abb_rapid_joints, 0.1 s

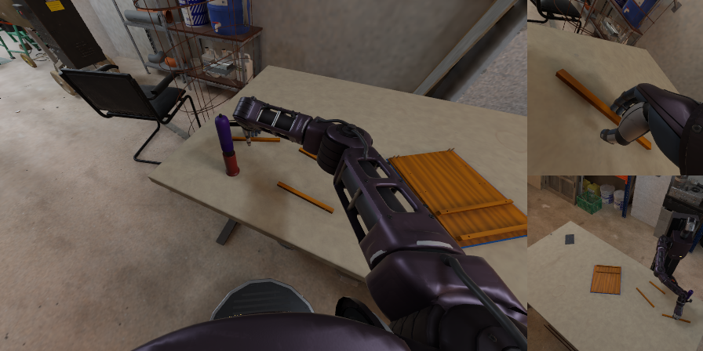R joints 80 10 -87 63 47 -69 67, 653 6 24, 0 0 -100, 99 -12 0, 36, tips 13 15 105, 18 63 106, 3 64 105, -10 64 102, -23 65 92. Torso joints 527. Base. Head -4 53. Camera 126 -7 481, 61 -5 -79, -8 -100 0
MoveAbsJ [79.7,9.7,-87.2,62.6,46.7,-69.1,67.1], vmax, fine, tool0;
g_MoveTo 35.5;
Set_thumb [12.6,15.3,104.6];
Set_index [17.6,63.1,105.8];
Set_middle [3.1,63.7,105.5];
Set_ring [-10.3,63.9,102.5];
Set_little [-22.9,65.3,92.0];
Set_torso [527.3];
Set_base [0.0,0.0,0.0];
Set_head [-4.4,52.5];

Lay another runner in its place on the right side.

MoveAbsJ [79.4,9.4,-87.2,61.5,46.7,-68.5,66.6], vmax, fine, tool0;
g_MoveTo 35.6;
Set_thumb [12.7,15.0,104.6];
Set_index [17.6,63.2,105.8];
Set_middle [3.2,63.7,105.4];
Set_ring [-10.2,64.0,102.5];
Set_little [-22.9,65.5,92.0];
Set_base [-0.1,-0.1,0.0];
